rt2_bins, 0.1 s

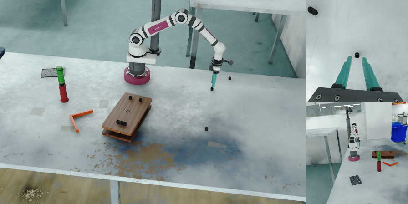R 62 480 53, 0 0 -100, 100 2 0, 30. Camera 1758 244 1191, -79 -6 -62, -11 99 4

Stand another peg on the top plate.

0 128 128 125 128 128 128 158
